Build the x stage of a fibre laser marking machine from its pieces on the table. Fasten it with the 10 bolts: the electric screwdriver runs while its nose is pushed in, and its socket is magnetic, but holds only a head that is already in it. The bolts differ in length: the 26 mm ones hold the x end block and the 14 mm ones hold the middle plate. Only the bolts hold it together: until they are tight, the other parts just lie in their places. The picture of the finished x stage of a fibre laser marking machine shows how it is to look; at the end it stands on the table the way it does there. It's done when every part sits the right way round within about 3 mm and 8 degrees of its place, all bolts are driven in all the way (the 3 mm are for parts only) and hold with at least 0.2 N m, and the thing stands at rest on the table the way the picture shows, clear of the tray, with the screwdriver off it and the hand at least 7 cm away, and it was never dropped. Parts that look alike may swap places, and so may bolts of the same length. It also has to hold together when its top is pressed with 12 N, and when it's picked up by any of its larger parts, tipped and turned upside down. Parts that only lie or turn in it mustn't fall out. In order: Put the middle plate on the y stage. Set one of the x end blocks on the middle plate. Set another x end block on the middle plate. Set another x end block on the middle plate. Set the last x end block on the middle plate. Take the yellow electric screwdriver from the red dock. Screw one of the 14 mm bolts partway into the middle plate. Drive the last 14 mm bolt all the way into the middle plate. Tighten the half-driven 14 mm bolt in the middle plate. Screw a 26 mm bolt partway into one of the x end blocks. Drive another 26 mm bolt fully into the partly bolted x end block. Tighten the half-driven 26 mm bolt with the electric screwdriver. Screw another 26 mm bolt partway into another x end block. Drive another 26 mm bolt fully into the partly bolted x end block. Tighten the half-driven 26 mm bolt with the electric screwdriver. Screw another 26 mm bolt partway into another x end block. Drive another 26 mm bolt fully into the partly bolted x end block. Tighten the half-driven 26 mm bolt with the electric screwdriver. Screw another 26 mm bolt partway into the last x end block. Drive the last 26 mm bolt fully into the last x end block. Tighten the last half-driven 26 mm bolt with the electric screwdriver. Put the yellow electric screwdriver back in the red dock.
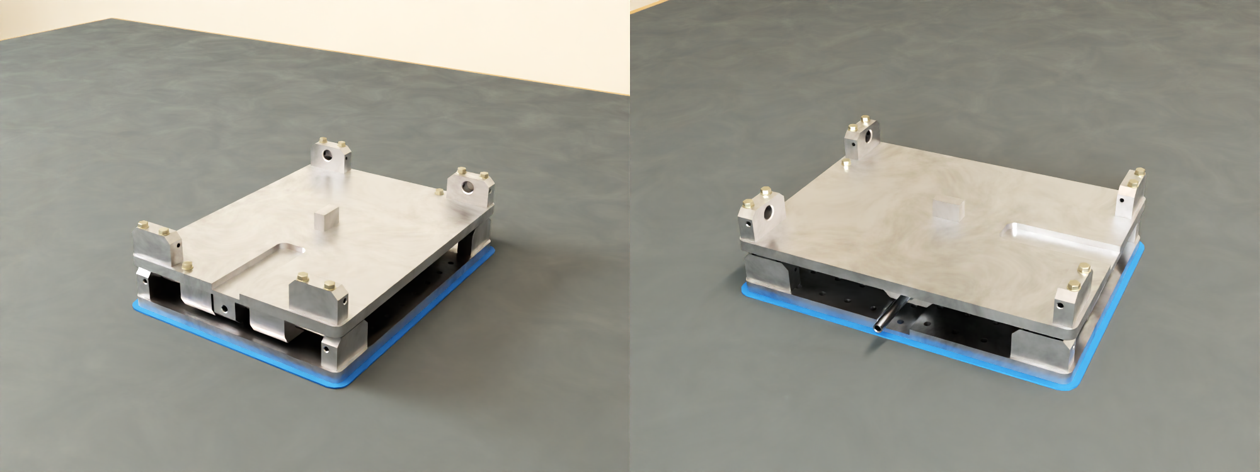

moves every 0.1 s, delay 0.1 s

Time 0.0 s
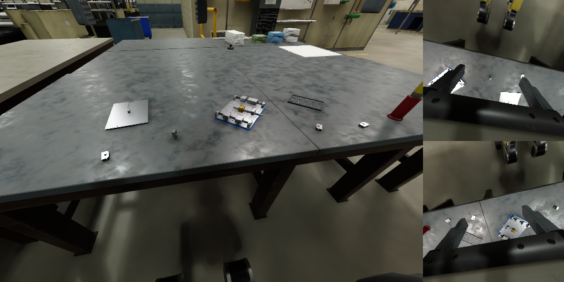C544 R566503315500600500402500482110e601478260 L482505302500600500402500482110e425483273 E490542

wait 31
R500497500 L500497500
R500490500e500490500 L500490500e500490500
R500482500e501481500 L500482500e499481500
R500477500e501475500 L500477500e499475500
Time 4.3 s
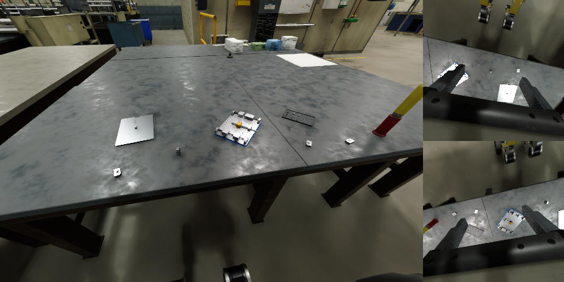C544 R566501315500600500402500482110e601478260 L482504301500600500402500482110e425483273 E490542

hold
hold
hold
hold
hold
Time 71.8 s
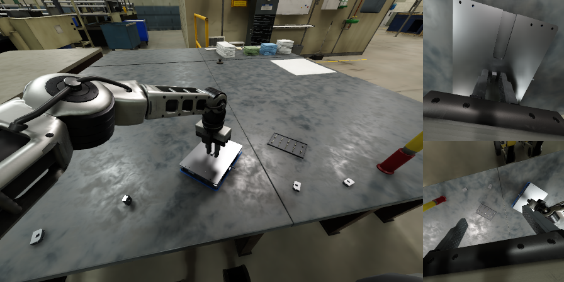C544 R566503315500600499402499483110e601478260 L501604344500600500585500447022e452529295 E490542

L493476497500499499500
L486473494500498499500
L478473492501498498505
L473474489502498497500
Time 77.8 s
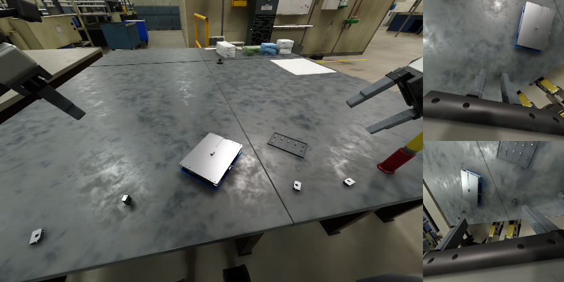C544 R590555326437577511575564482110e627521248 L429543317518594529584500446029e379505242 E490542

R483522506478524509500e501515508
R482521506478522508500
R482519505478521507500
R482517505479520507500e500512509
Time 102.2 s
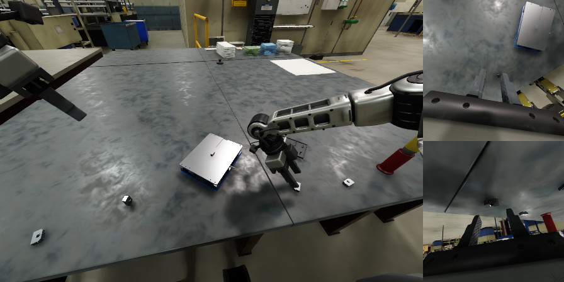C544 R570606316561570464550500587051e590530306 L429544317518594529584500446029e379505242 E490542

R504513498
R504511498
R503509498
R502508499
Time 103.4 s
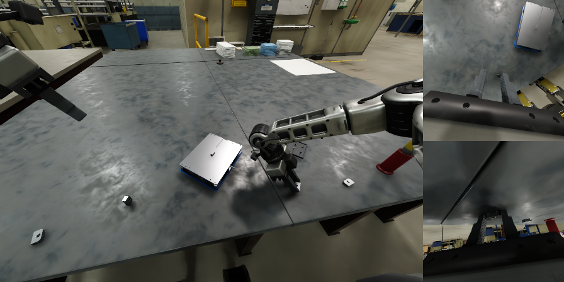C544 R572613315562570465550500587031e590534306 L429544317518594529584500446029e379505242 E490542

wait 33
R501501500
R500495501501500501500
R498485502502501501500
R492477505506504502500
R485474509510508502500
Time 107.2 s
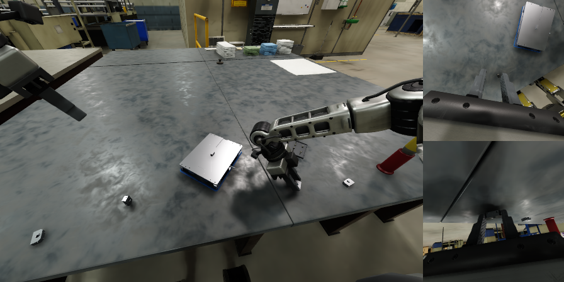C544 R571608315560572466551498586031e592531304 L429544317518594529584500446029e379505242 E490542

R480473513514511503500
R476473516518513504500
R472475518520515505500
R469477521521516506500
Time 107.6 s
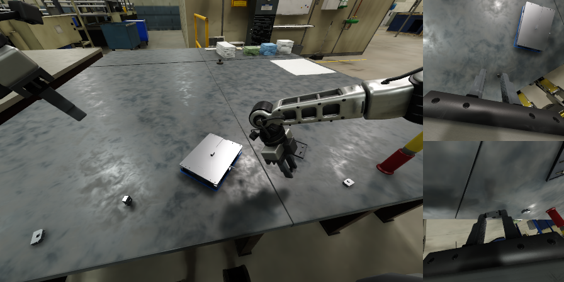C544 R562597321551582475566482573031e593524304 L429544317518594529584500446029e379505242 E490542

R467479524523516506500
R466482525523516506500e488485504
R465485526523516506500
R464488527523517506500
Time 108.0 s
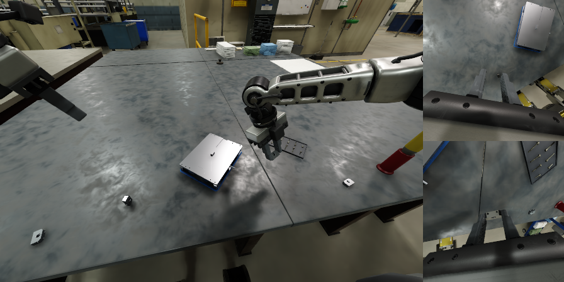C544 R547588332539592494583468546031e587519306 L429544317518594529584500446029e379505242 E490542

R463491527523517506500
R462491527523516506500
R462492527523516506500
R463493528523516506500
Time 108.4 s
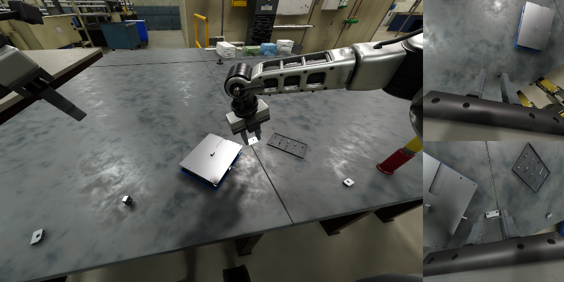C544 R531583344532593517593465512031e577516310 L429544317518594529584500446029e379505242 E490542

R464498528523516506500
R465502527523517506500
R466507526523517506500
R467511525523516506500
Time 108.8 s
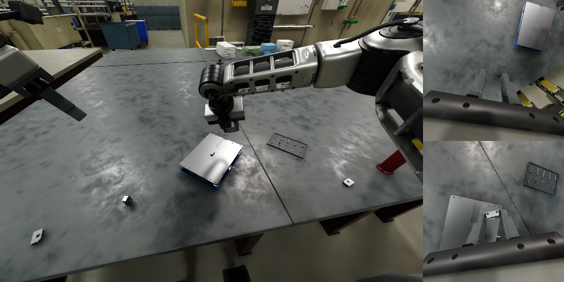C544 R515583356532586540594476477031e562518313 L429544317518594529584500446029e379505242 E490542

R471514524522515505500
R475517522520513505500
R481520519516510504500
R489521515511508502500
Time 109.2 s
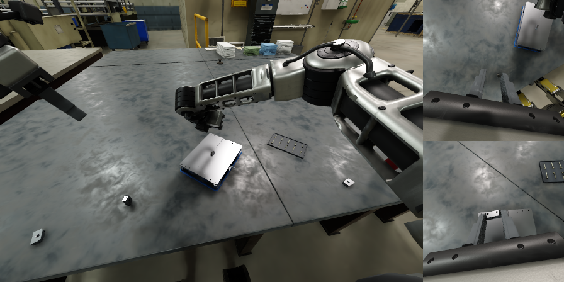C544 R502589366536573558588494452031e546526314 L429544317518594529584500446029e379505242 E490542

R495516510506505501500
hold
hold
hold
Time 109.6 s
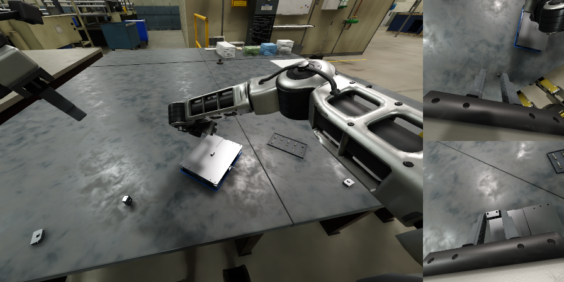C544 R500594370539569561585500447031e542530314 L429544317518594529584500446029e379505242 E490542

R501501500
hold
hold
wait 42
R500504501499500501500
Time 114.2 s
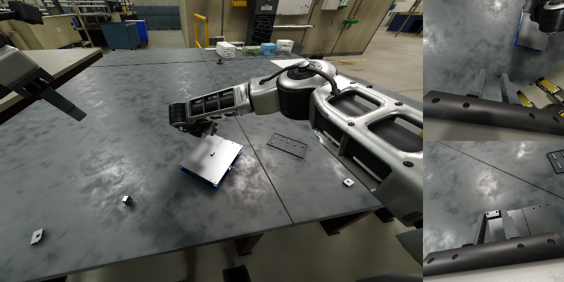C544 R500595370539569561585499447031e542530314 L429544317518594529584500446029e379505242 E490542

R501511504
R502514505499500501500
R502513504499499501500
R502510503498499501500
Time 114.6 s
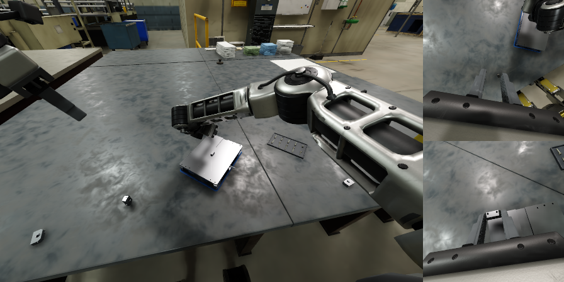C544 R501600371538571560585500447031e542533314 L429544317518594529584500446029e379505242 E490542

R501509502499500501500
R500506501
R499505500
R500503500
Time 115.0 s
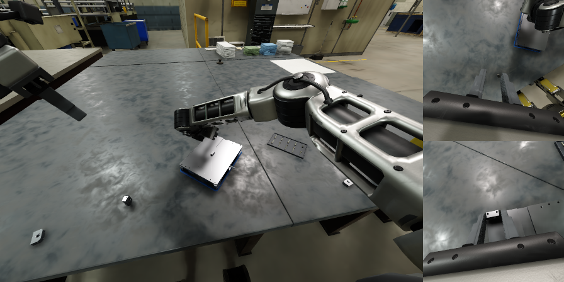C544 R501603372537571559585500447031e542535314 L429544317518594529584500446029e379505242 E490542

R500502500499500500514
R500502499499500500513
hold
R500500500
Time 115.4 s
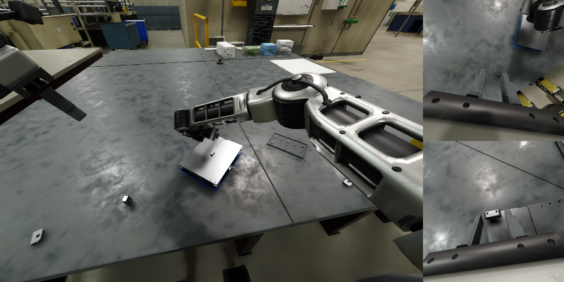C544 R501603372537572559585500447044e542535314 L429544317518594529584500446029e379505242 E490542

hold
hold
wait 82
R499494498
R497484495e500487500
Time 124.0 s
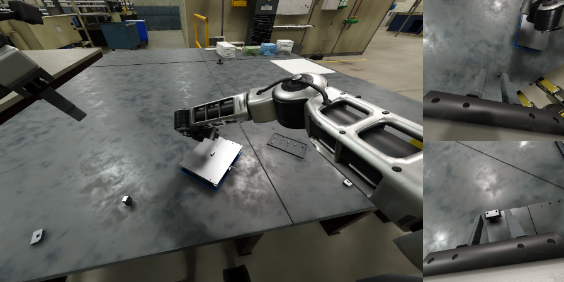C544 R501602371537572559585500447044e542534314 L429544317518594529584500446029e379505242 E490542

R501479491499501499500 Le500500500
R508481488497502497504e506485501
R518486486493503494500 Le501503500
R526485484491504493500e513485501
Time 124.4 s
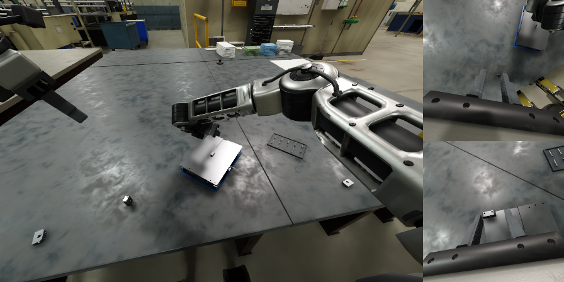C544 R504595367542573555583494445048e545529314 L429545317518594529584500446029e379506242 E490542

R535491480487504491500
R542490478484505491500
R547494475481506491500
R548495475480506492500
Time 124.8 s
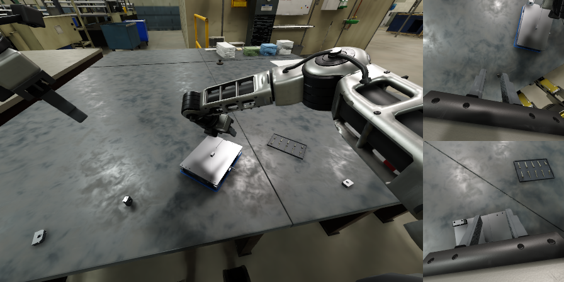C544 R522591357555577534577470444048e555524315 L429545317518594529584500446029e379506242 E490542

R549498475479506494500
R549499475478506496505
R548501475478506498500
R548502475478505501500e534495491
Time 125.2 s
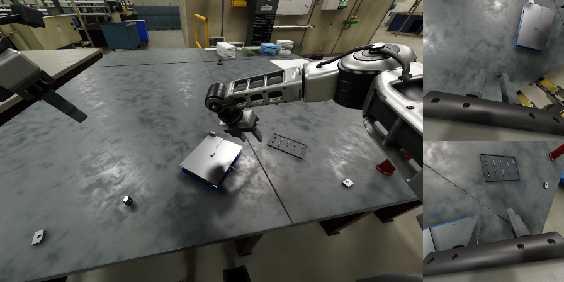C544 R543591346561579504570449451053e570524313 L429545317518594529584500446029e379506242 E490542

R547503474478505503500e534493489
R545503474478505505500
R545503474479504507500
R545504474480504509500
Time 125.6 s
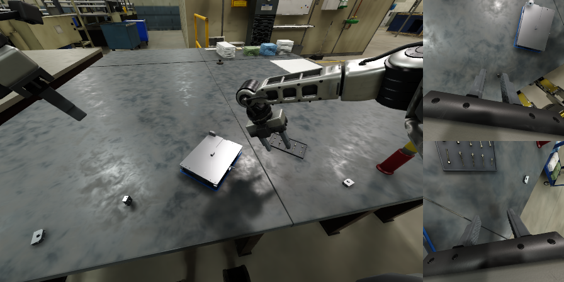C544 R563591335554580474572440465053e587523307 L429544317518594529584500446029e379505242 E490542

R544503475481504511500
R544502476482504512500
R543503477484504514500
R543503476485504515500
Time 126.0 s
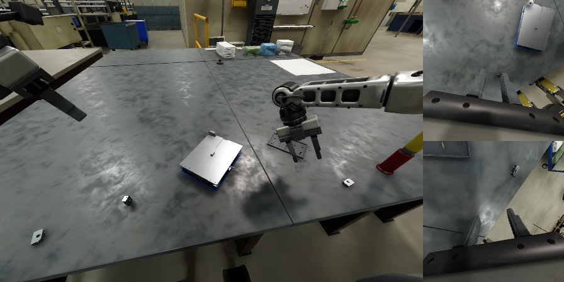C544 R582592324536578450581447476053e603526296 L429544317518594529584500446029e379505242 E490542

R543504476487504517500
R542506477488504518500
R542508478490504519500
R541509479492504520500
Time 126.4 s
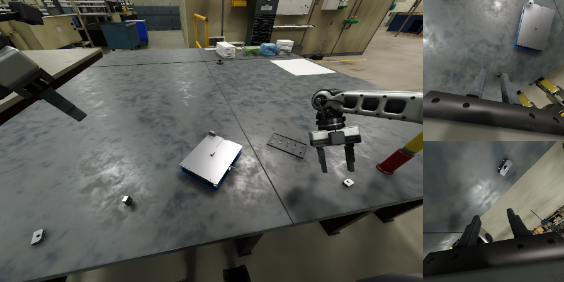C544 R601595314511574434592467478053e614530284 L429544317518594529584500446029e379505242 E490542

R540510480494503520500
R538511481496503519500
R533514484497503517500
R526517488498502513500
